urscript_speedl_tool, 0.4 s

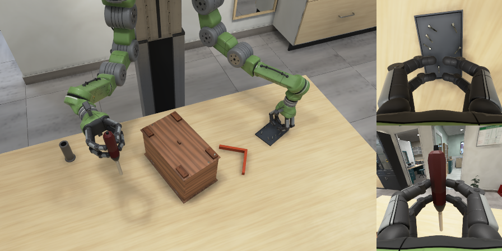R -225 772 570, 57 -1 -82, -82 5 -57, 23, tips 19 -21 145, 18 18 144, -18 19 144, -18 -20 144. L 445 1195 1013, -15 98 -10, -57 0 82, 10, tips 18 13 130, 18 -13 131, -18 -13 131, -18 14 131. Base. Camera 1988, 0 76 65, 100 0 0

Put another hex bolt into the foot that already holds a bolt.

speedl(in_tool([0.000, 0.000, 0.000, 0.00, 0.00, 0.00]), a=5) # right
rq_move(239) # right
set_thumb([0.000, 0.000, 0.000]) # right
set_index([0.000, 0.000, 0.000]) # right
set_middle([0.000, 0.000, 0.000]) # right
set_ring([0.000, 0.000, 0.000]) # right
speedl(in_tool([-0.001, 0.000, 0.006, 0.00, 0.00, 0.00]), a=5) # left
rq_move(235) # left
set_thumb([0.000, 0.000, 0.000]) # left
set_index([0.000, 0.000, 0.000]) # left
set_middle([0.000, 0.000, 0.000]) # left
set_ring([0.000, 0.000, 0.000]) # left
set_base([0.000, 0.000, 0.000])
